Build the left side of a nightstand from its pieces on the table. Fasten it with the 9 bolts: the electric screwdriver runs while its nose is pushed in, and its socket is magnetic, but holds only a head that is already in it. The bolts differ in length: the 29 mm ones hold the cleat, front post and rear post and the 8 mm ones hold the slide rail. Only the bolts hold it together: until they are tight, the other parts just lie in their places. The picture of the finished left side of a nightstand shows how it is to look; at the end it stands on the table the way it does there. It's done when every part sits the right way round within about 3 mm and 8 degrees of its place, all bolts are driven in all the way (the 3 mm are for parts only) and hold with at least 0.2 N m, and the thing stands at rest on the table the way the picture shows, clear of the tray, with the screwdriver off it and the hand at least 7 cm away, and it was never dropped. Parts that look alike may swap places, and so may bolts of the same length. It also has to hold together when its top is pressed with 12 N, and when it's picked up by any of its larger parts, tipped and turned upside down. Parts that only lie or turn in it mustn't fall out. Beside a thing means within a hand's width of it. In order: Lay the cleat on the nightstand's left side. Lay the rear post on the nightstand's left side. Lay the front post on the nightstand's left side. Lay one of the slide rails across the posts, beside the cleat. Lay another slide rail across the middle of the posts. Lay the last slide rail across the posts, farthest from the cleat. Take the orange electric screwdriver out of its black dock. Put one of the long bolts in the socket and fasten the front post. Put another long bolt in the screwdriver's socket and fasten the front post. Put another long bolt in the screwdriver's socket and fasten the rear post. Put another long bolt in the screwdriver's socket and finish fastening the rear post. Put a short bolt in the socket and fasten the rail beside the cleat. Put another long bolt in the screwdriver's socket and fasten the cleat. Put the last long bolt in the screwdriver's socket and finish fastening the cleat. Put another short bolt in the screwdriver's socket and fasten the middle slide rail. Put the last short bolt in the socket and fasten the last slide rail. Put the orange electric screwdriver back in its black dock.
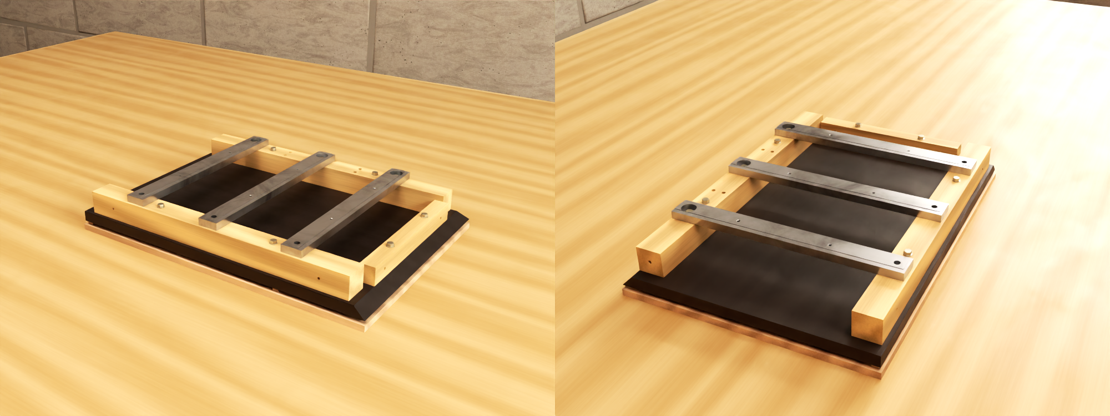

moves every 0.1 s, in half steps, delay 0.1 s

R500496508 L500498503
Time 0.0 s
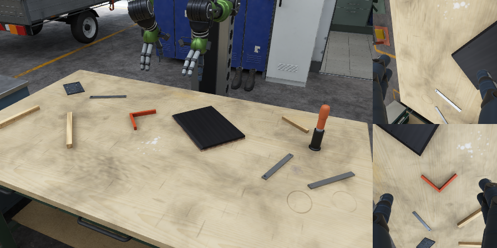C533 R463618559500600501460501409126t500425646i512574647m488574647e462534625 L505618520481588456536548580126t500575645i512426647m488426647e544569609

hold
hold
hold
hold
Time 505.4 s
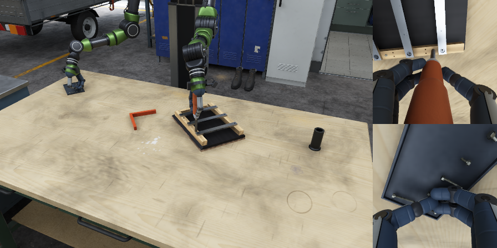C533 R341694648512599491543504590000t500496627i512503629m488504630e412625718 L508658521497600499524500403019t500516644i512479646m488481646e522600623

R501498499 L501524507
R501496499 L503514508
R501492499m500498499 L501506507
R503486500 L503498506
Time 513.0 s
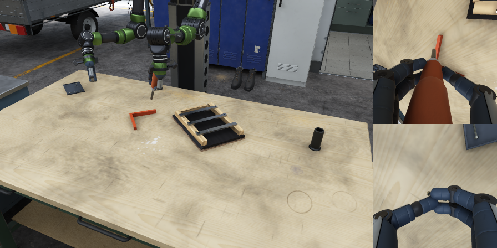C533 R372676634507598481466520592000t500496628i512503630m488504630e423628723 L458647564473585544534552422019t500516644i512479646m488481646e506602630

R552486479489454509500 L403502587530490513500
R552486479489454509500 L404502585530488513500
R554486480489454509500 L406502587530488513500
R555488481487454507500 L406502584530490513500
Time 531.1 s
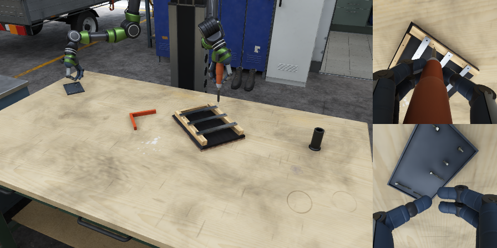C533 R340682654512599492536503593007t500487630i512512631m488512630e414626721 L536645568499600498581500442019t500516644i512479646m488482646e531624658

hold
hold
hold
hold
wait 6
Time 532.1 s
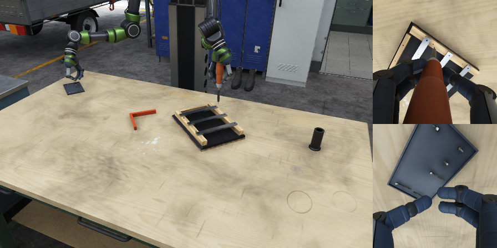C533 R340682654512599492536503593007t500487630i512512631m488512630e414626721 L536645568499600498581500442019t500516644i512479646m488482646e531624658

hold
hold
hold
hold
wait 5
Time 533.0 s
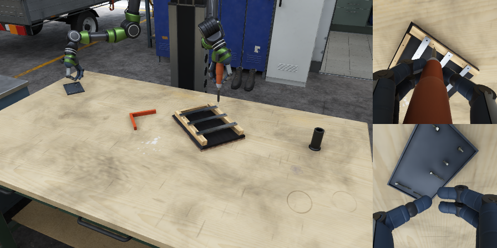C533 R340682654512599492536503593007t500487630i512512631m488512630e414626721 L536645568499600498581500442019t500516644i512479646m488482646e531624658

hold
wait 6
L501500504
L501504507
L501506510
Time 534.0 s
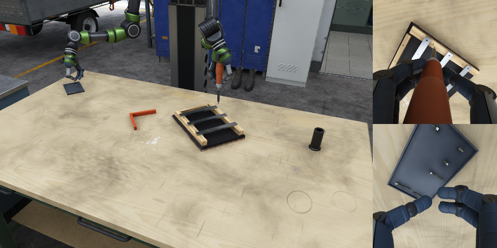C533 R340682654512599492536503593007t500487630i512512631m488512630e414626721 L536645568499600498581500442019t500516644i512479646m488482646e531624659

L500508511
L500508508
L500510508
L501510507
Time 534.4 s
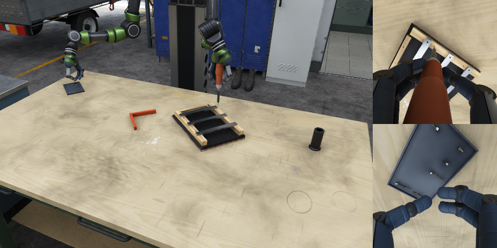C533 R340682654512599492536503593007t500487630i512512631m488512630e414626721 L536647569499600498581500442019t500516644i512479646m488482646e532624660

L500510506
L500508503
L500506500
L500504500
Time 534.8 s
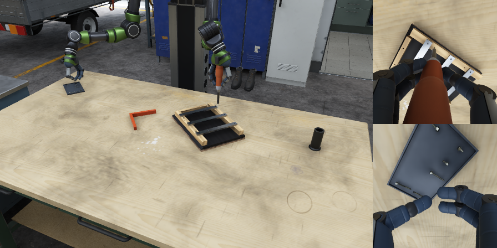C533 R340682654512599492536503593007t500487630i512512631m488512630e414626721 L536649570499600498581500442019t500516644i512479646m488482646e532625661

L500504500
L500504500
L500504500
L500506503
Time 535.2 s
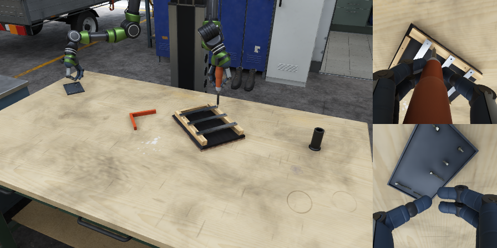C533 R340682654512599492536503593007t500487630i512512631m488512630e414626721 L536650569499600498581500442019t500516644i512479646m488482646e532625661

L500508503
L501510501
L501512501
L501512501
